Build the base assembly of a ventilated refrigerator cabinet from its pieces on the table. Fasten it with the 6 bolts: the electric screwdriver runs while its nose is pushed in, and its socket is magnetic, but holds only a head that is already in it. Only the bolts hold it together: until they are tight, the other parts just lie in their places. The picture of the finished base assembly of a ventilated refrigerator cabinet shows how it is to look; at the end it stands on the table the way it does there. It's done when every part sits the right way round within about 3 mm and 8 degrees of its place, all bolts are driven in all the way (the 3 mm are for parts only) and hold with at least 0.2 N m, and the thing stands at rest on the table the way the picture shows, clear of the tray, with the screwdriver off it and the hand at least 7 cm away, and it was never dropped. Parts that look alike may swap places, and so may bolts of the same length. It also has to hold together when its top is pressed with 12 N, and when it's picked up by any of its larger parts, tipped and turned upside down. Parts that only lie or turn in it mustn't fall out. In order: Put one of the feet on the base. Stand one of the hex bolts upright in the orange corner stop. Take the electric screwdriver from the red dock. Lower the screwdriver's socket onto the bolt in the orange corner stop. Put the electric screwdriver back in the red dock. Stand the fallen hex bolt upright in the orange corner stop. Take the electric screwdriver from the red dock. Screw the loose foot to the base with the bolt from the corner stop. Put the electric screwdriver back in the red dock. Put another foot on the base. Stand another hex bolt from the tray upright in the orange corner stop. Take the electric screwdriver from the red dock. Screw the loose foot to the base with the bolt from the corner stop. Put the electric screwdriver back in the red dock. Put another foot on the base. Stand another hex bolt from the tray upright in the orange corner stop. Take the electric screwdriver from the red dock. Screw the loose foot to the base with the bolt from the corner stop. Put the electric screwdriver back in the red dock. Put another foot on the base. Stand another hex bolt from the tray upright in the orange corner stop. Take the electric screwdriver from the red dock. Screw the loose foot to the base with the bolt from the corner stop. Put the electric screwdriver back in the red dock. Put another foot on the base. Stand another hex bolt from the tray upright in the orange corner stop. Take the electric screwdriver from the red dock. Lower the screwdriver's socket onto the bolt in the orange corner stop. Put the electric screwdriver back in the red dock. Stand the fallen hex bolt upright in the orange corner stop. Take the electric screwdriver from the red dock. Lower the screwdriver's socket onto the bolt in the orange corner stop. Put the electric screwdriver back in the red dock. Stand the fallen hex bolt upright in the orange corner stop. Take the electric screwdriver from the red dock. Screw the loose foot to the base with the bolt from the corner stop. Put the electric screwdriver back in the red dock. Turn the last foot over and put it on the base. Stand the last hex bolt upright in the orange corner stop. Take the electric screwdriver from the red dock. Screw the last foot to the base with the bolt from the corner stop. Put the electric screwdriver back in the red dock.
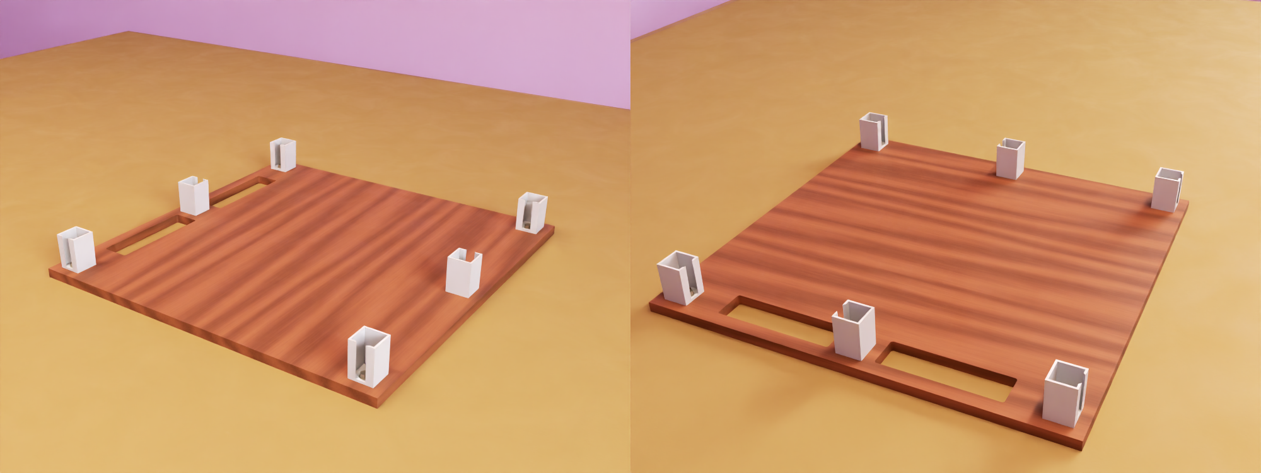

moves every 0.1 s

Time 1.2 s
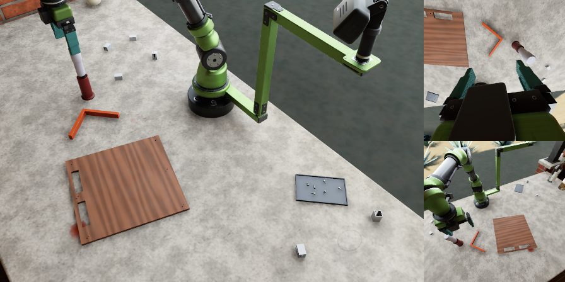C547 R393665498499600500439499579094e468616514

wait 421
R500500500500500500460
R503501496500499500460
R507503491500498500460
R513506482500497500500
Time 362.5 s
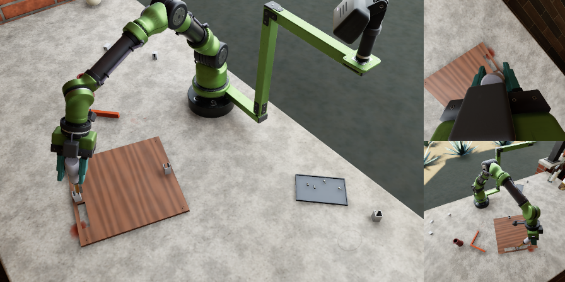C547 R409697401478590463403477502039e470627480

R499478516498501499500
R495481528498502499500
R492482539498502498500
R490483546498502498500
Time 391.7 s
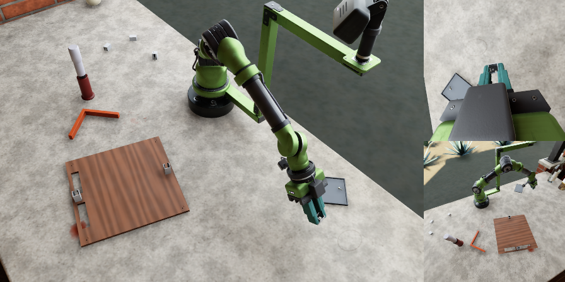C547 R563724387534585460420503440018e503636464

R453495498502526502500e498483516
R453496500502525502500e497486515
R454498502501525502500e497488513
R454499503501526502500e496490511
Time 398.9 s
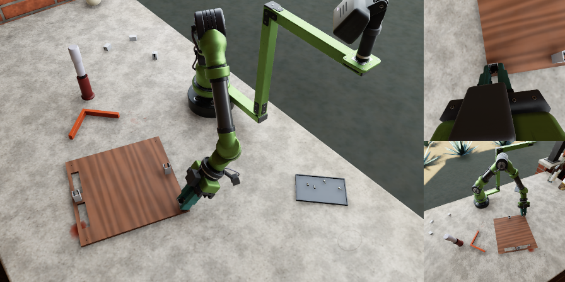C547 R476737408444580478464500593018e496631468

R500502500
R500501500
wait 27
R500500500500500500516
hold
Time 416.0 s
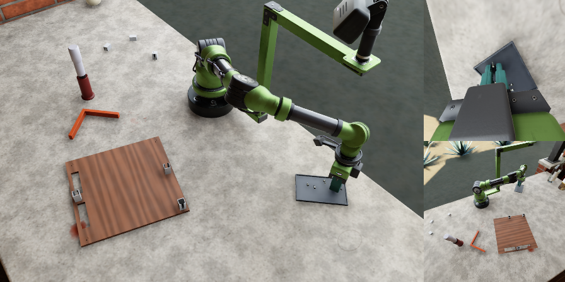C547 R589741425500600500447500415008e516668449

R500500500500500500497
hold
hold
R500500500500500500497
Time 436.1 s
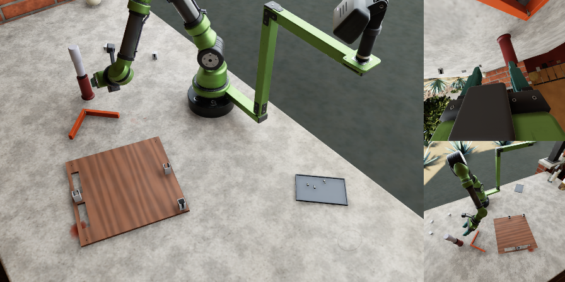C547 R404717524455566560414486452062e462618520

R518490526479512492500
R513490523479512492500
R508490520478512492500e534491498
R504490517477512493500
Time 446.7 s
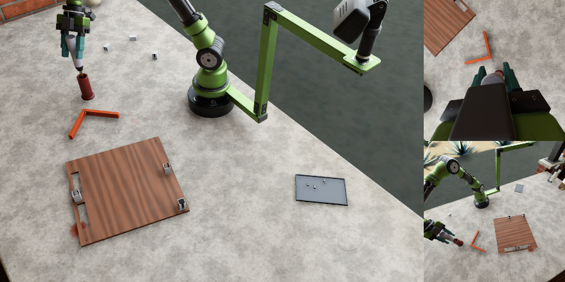C547 R381693525487582444402500522039e457622530

R500465500
R502466496499499500500
R503469490498498499500
R504479481498496498500
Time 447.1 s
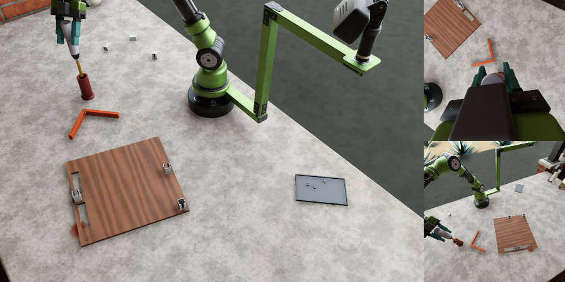C547 R382679522489581442402501520039e460620529

R505490472498494499500
R506503466499493500500
R507516463500493501500
R507526466501494501500
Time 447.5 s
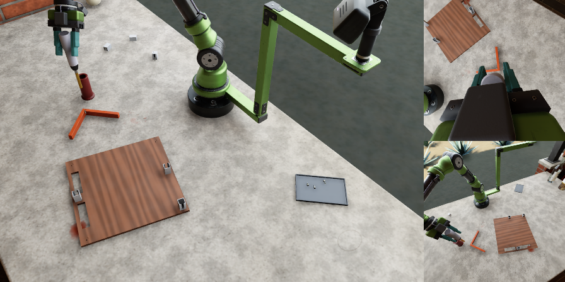C547 R385683507495580441400501509039e462619526

R505531472502495501500
R503530480503496502500
R502526487
R501518493501499500500
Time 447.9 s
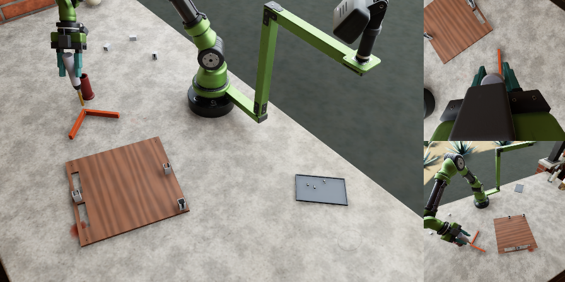C547 R386696499496582443400499505039e460619523

R501511498
R500505500
hold
hold
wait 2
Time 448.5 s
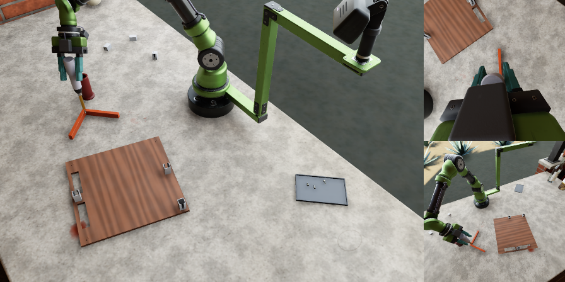C547 R386698498497582443400499504039e459620523

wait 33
R500500500
R500501500
R501503500
R501505499
R500505499
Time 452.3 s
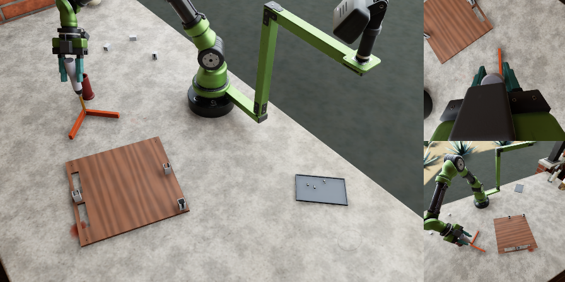C547 R387699498497582443400499504039e459620523

R500504500
R500503500
R500503500
R500505500
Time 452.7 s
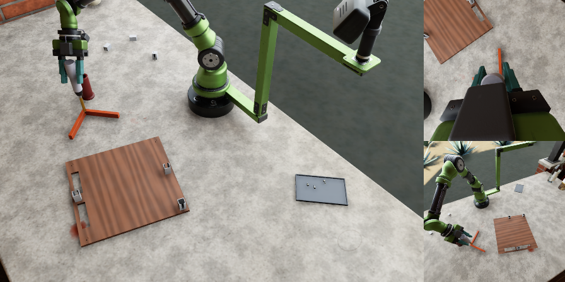C547 R386700498497582443400499504039e458620523

R500505501
hold
hold
hold
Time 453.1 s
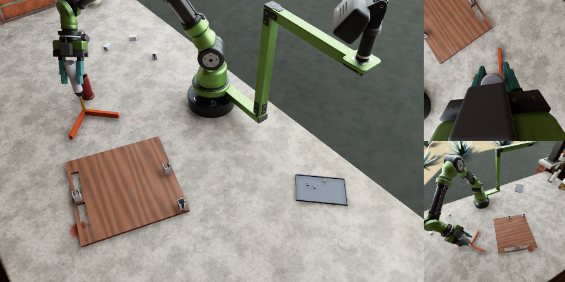C547 R386701498497582443400499504039e458620523

hold
R500502501500499500500
R500500501500497500500
R501499501500495500500
R502500501500492500500
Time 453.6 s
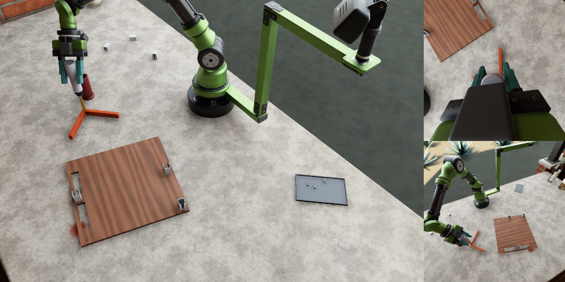C547 R387701498499582443400500500039e457621523

R502500501500489500500
R502500500500488500500
R502500500500489500500
R502499501500489501500
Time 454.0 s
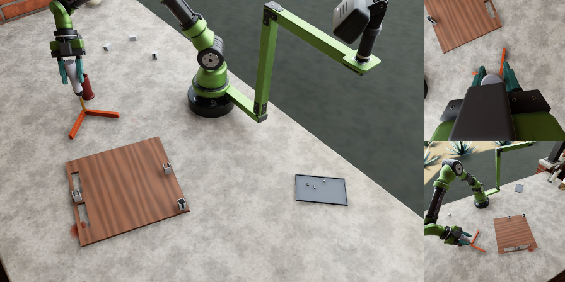C547 R387701499509582444401500484039e453623524

R502499501500490501500
hold
hold
hold
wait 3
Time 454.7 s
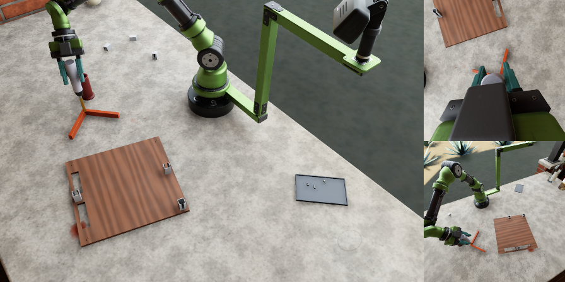C547 R388701499514582444403499475039e452624525

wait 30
R500499500
R500498500
R500496500
R501491499
R502487497
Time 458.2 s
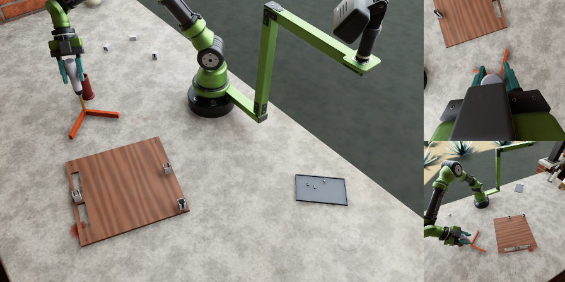C547 R388699499513582445403499475039e453624525

R507484492500499500500
R513482485
R521483476500498500500
R527485468500498500500
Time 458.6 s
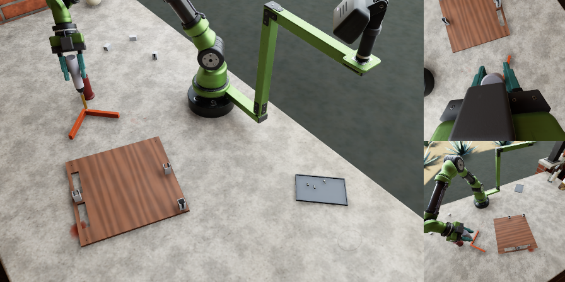C547 R394692492514582445403499474039e459620523

R531488463500497500500
R534489462500497500500
R534490461500497500500
R534491461500497500500
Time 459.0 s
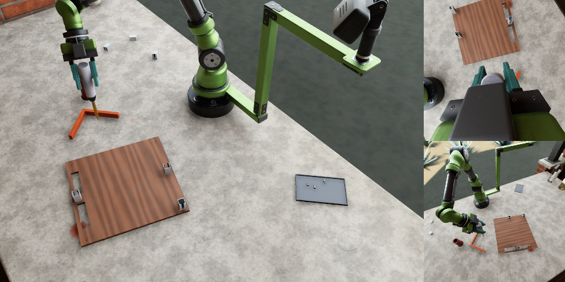C547 R408688475516582446405498470039e471614519

R534491461
R534492461500498500500
R534493460500497499500
R533493460500497499500
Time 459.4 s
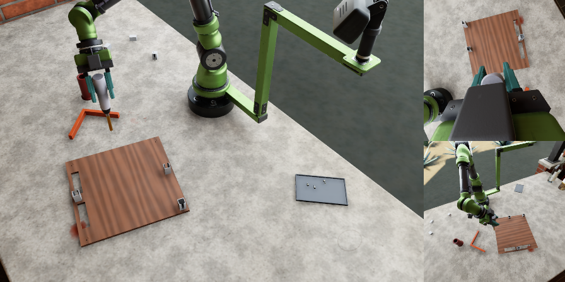C547 R423684458518582446406499466039e481612517

R533495460501497499500
R534496459501497500500
R535498459500497500500
R535498460500497499500
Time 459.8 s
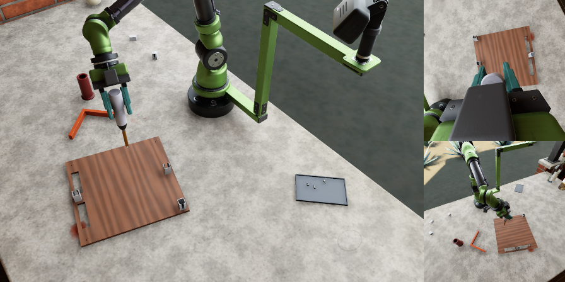C547 R438683440521583448407500462039e485611515

R535499461500497499500
R536501462
R537502462500498500500
R537502463500497500500
